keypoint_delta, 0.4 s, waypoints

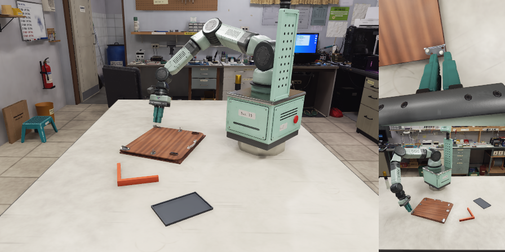R -155 442 1353, -13 92 -37, -94 1 35, 10. Camera 487, 0 33 94, 100 -1 0

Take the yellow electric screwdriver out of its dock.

R503487508501499500501499500
